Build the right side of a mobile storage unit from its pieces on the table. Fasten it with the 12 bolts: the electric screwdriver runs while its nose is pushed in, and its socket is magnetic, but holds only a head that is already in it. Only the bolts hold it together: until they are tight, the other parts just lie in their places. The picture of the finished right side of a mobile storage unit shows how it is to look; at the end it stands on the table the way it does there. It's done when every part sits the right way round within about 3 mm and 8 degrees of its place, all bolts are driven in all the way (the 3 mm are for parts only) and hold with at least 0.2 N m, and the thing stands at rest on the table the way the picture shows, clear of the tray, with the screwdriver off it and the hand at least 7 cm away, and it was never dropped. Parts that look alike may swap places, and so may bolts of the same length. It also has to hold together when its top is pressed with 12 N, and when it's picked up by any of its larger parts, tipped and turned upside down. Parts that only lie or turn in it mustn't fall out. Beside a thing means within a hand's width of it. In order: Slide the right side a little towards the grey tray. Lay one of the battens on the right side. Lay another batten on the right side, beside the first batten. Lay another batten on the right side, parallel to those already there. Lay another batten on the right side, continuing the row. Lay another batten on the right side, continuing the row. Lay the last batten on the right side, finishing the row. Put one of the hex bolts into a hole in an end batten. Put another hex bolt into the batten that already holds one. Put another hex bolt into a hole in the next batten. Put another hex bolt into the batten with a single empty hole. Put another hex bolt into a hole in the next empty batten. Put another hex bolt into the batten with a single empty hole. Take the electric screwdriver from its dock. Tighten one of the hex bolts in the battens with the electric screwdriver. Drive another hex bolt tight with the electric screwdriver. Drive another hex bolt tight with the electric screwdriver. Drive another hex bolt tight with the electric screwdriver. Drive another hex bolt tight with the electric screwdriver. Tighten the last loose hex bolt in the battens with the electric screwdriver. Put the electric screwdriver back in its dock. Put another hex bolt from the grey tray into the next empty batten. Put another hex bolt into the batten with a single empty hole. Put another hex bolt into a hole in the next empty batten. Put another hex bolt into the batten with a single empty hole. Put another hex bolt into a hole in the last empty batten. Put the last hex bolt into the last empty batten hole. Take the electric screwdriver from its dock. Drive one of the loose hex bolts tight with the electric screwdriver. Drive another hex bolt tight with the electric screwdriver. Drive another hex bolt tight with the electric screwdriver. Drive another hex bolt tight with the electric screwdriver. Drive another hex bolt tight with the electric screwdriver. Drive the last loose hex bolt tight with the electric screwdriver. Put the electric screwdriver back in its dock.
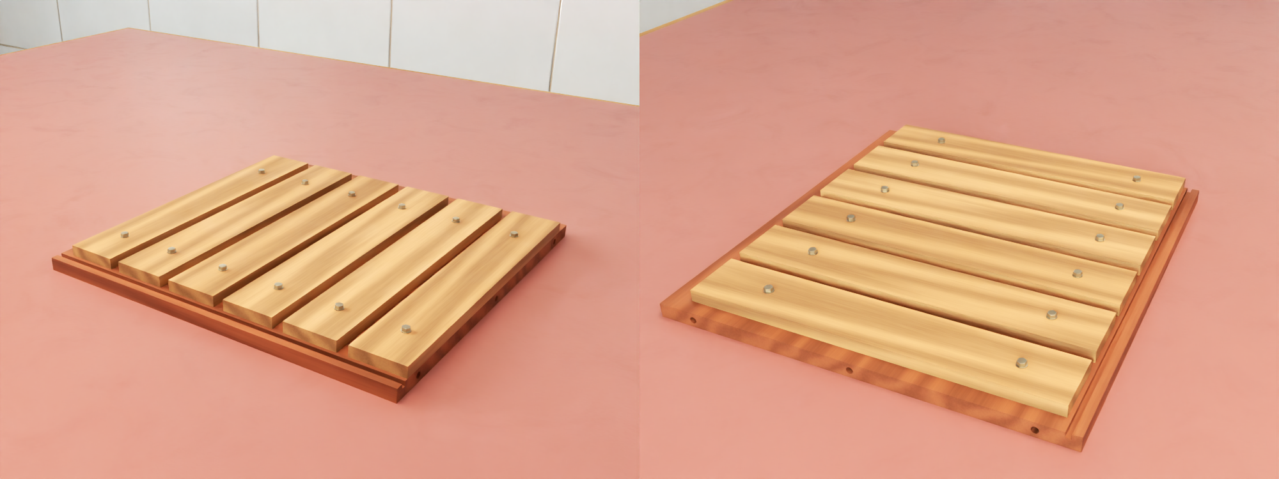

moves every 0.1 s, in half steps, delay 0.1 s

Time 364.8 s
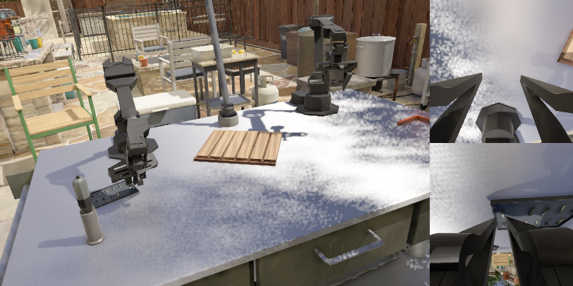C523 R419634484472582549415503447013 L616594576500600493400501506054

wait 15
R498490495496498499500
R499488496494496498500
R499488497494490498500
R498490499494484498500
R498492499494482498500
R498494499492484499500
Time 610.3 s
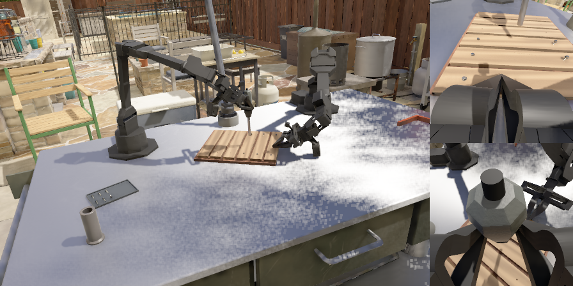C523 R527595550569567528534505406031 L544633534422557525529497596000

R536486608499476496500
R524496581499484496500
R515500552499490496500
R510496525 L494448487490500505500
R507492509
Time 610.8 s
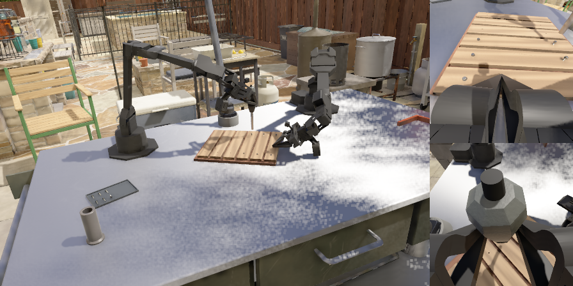C523 R532598570562568539548506412031 L544632534422558525529497596000

R503490503
R502488501
hold
hold
R504482501
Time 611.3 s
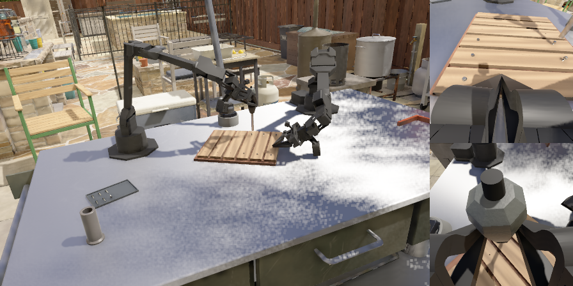C523 R532600571562568539549505413031 L544632534422557526529497596000

hold
hold
hold
hold
L494450487
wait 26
R504482499
R504484499
R504486499501502496500
R503490499
R503492499
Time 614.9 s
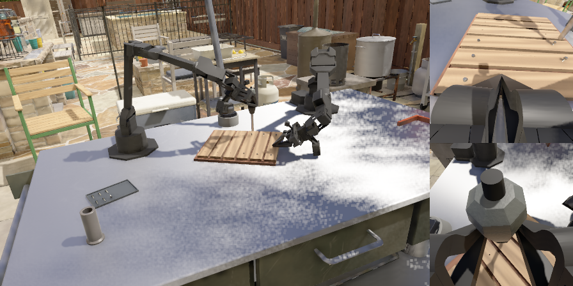C523 R532600571562568539549505413031 L544632534422557525529497596000

R500492500
R500492500
R500492500
R503490499
R503490499
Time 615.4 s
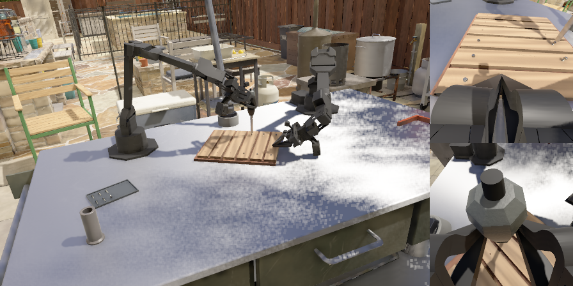C523 R531602571562568539548506413031 L544632534422557525529497596000

R503488499499500496500
R503488499
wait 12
L493454489
hold
hold
hold
R501488498
R501484498
R499480497498502495500
R497480497
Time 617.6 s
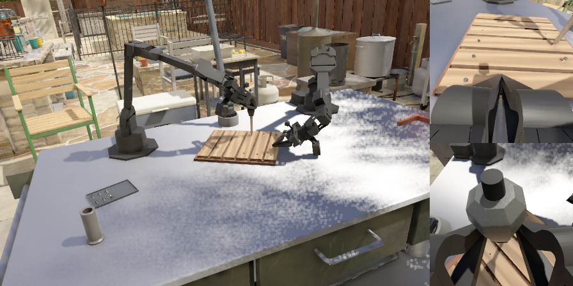C523 R531603571562568539548506413031 L544632534422557525529497596000

R497480497497502497500
R497482497497502497500
R497482497
R499482496
R503484497
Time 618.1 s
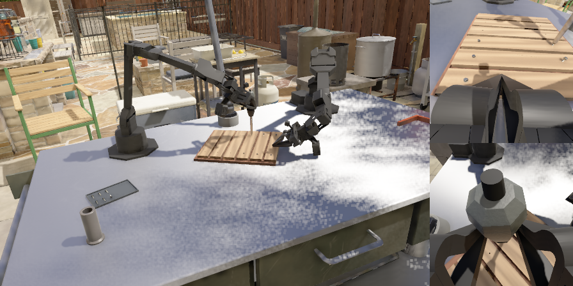C523 R531603571562568538548505412031 L544632534422557525529497596000

R505484498499500496500
hold
R507484498499498496500
hold
R505484498
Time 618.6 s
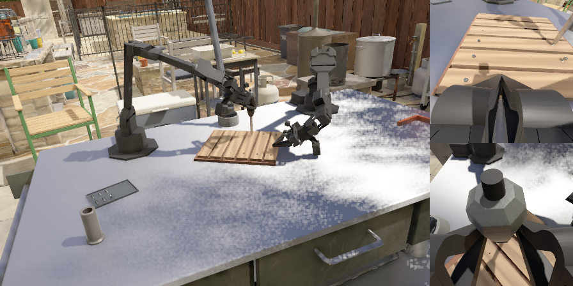C523 R531603571562568538548505412031 L544632534422557525529497596000

R501482496501502496500
R499482496
R498482495501502498500
hold
hold
hold
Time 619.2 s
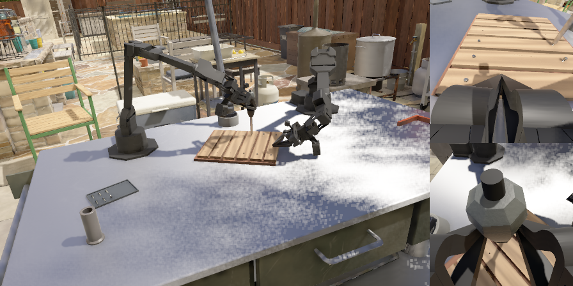C523 R531604571562568538548505412031 L544632534422557525529497596000

hold
hold
hold
hold
hold
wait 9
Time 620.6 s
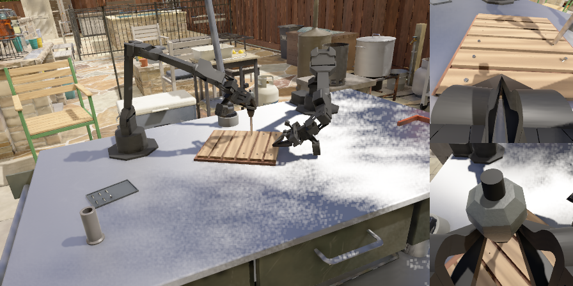C523 R531604571562569538548505412031 L544632534422557525529497596000

hold
R499486497
R500490500 L493458489
R500494500500500500500
R498500499
R498506499
R496510499499500502500
R496512501
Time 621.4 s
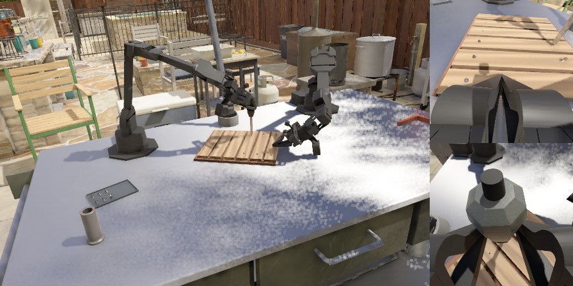C523 R531604571562568538548505412031 L544632534422557525529497596000

R496512501
R496512501
R496512501
R496512501
hold
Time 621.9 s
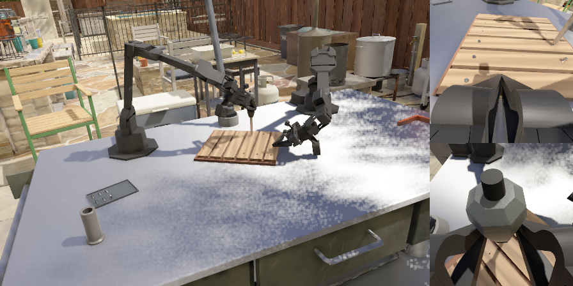C523 R531604571562568538547505412031 L544632534422557525529497596000

R496512501
R494512500
hold
R494512500
hold
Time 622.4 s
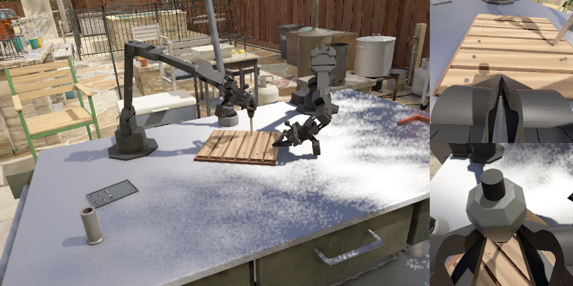C523 R531605571562568538548505412031 L544631533422557525529497596000

R496512501499498504500
hold
hold
hold
R494512500
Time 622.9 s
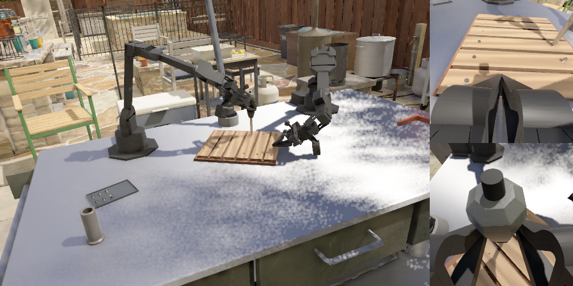C523 R531605571562568538548505412031 L544631533422557525529497596000

hold
hold
R494514500
hold
hold
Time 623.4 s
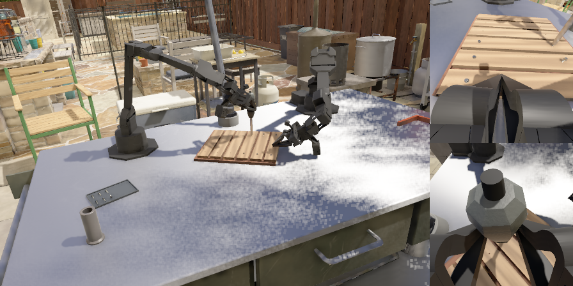C523 R531605571562568538548505412031 L544631533422557525529498596000

R494514498
hold
R494514498
R494514498
hold
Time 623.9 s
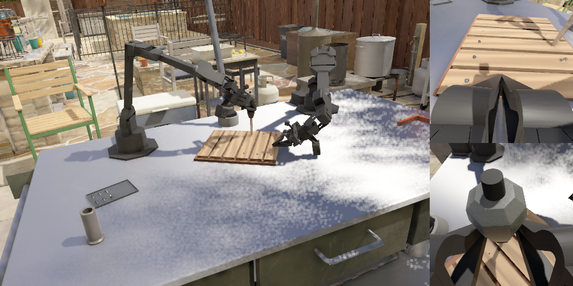C523 R531605571562568538548505412031 L544631533422557525529498596000

R494514498
hold
R494516498
hold
hold
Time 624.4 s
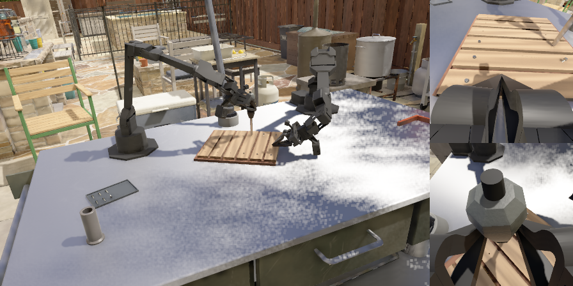C523 R531605571562569538548505412031 L544631533422557525529498596000

hold
hold
R494516500
hold
hold
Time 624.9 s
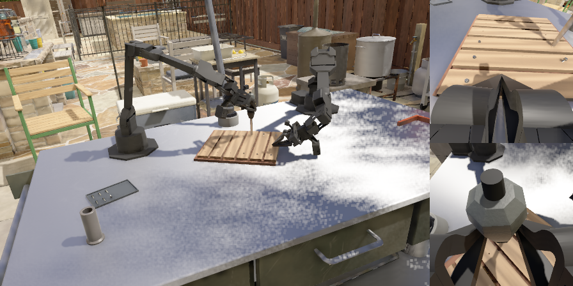C523 R531606571562569538548505412031 L544631533422557525529498596000

R492516499
hold
hold
R494516500
L494464492492500504500
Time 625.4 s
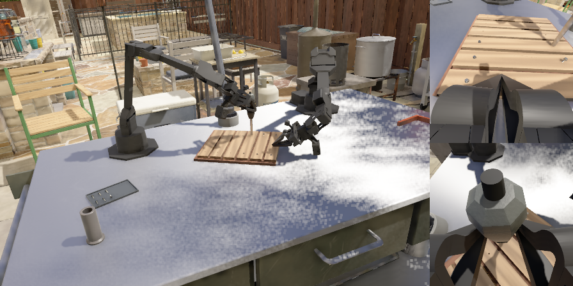C523 R531606571562568538548505412031 L544631533422557525529498596000

L494468492
R494516498 L496478494495500502500
L494490498497500503500
R494516500 L496496499
L496502501499502502500
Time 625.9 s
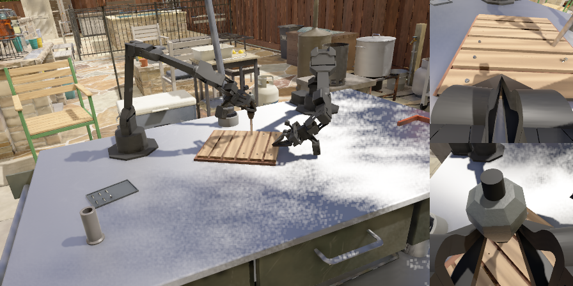C523 R531606571562568538548505412031 L544631533422558525529498596000

R494516500 L499506502500502500500
L501506504499502497500
L501504503
R494516500 L501506503499502497500
hold
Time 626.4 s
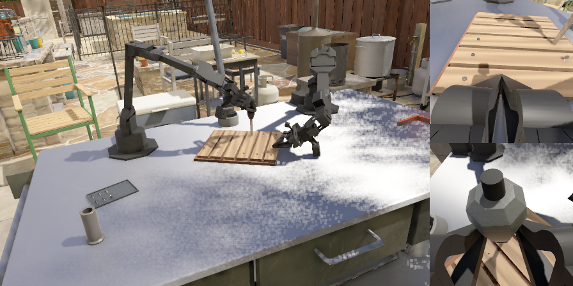C523 R531606571562568538548505412031 L544633534422557525529497596000

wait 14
R494512500 L501508504
R496510501
R496504501499500502500
R497498501
R499490502500500500500
R502482501501500498500
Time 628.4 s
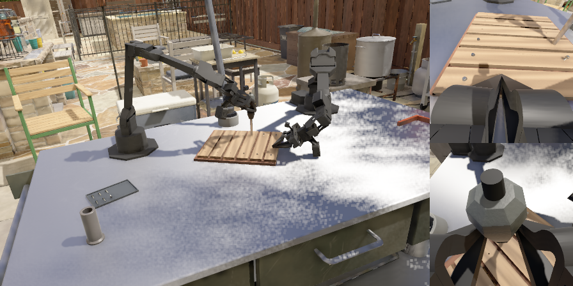C523 R531606571562568538548505412031 L544633534422557525529497596000

R504476501499500496500
R506468500500500494500
R508462501501502492500
R509452499
R511440498500502487500
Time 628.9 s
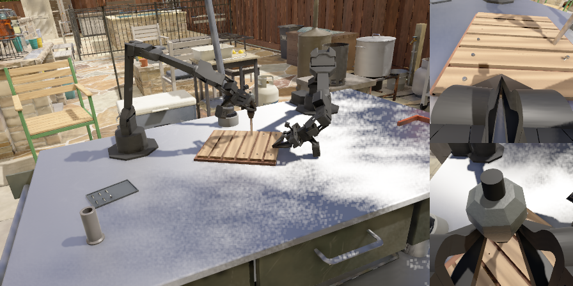C523 R531605571563568538547505412031 L544633534422557525529497596000

R511428498
R512418496501500485500
R519412494 L501506504
R536414489500500487500 L501504504
R552422485500502489500 L499496502
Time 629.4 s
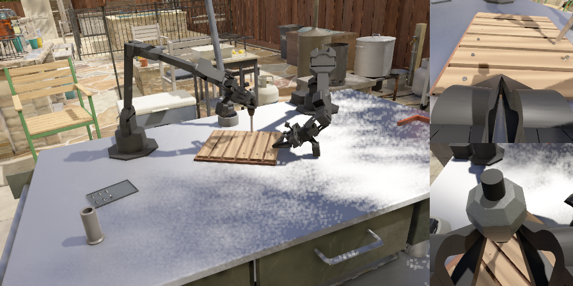C523 R531602571562568539548506412031 L544633534422557525529497596000

R571434479501504492500 L496484499496502499500
R575458476 L496472494496500501500
R566472477500506494500 L493462491493500502500
R548482479 L491454490490500503500
R527488484500504494500 L491448490
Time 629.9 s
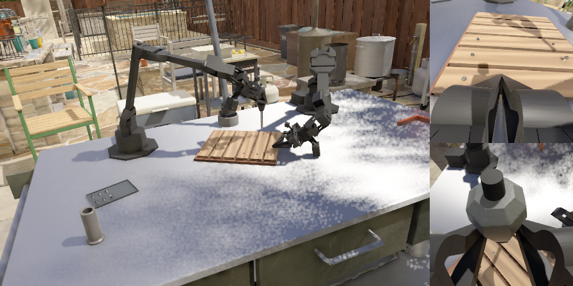C523 R542597568563568538547506412031 L544633534422557526529496596000

R514488490500502494500 L491446490
R509484493
L491446490
hold
hold
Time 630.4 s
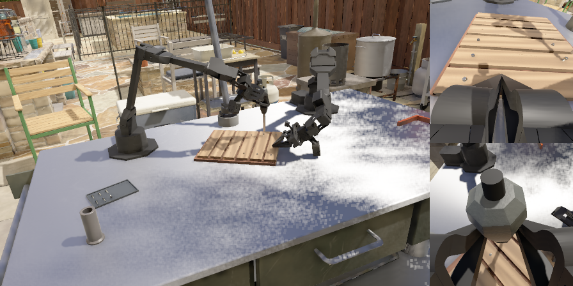C523 R544600567563568538546506412031 L544632534422557526529496596000

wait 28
R506476496
hold
hold
hold
hold
hold
R505478498
hold
R505482498
R503486499
R503488499
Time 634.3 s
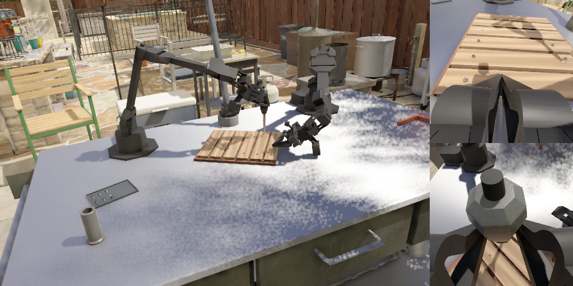C523 R544600567563568538546506412031 L544632534422557526529497596000

R503490499
R503490497
R503490497499502496500
R503490497
R501488498
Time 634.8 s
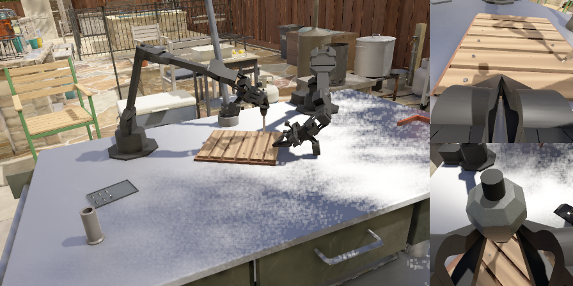C523 R543602567563568538546506411031 L544632534422557525529497596000

R501488498
R503484499499500496500
hold
hold
hold
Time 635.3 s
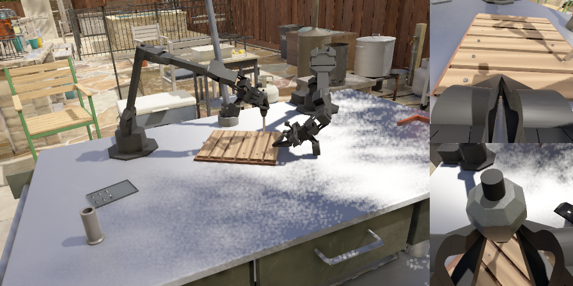C523 R543603567564568537545506411031 L544632534422557525529497596000

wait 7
L493454491
hold
hold
hold
hold
hold
R502484501
hold
R499480502498498495500
R497474503
hold
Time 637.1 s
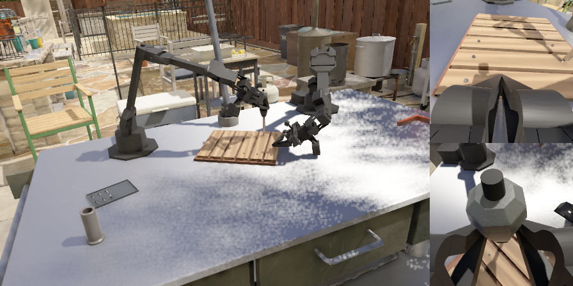C523 R543603567563568537546506411031 L544632534422557525529497596000

R495474502
R494474504
R492476504
R499478504
R504482501499500496500
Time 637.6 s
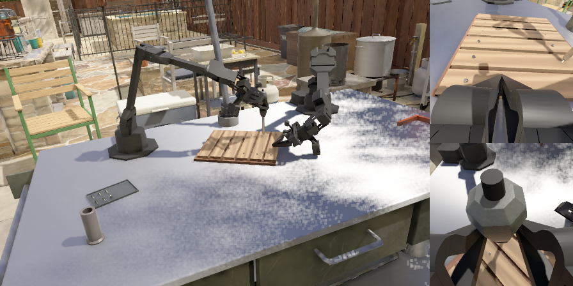C523 R543603567563568537546506411031 L544632534422557525529497596000

R506484500
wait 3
R504484501
R501482503
R499484502498498495500
hold
hold
R497484501499500497500
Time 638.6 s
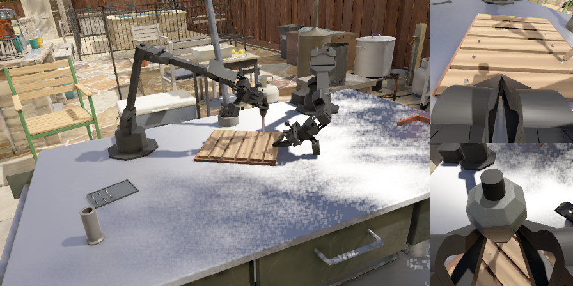C523 R543603567563568537546505411031 L544632534422557525529497596000

hold
hold
hold
hold
hold
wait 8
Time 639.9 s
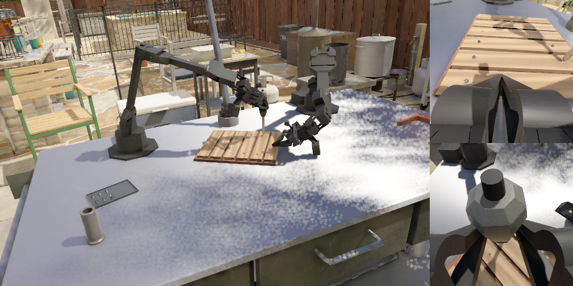C523 R543603567563568537546505411031 L544631534422557525529497596000

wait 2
R497486501
R497490501
R497496501498500499500
R497500501
R497504501499498502500
R496506501
R496508501
hold
R496510499
hold
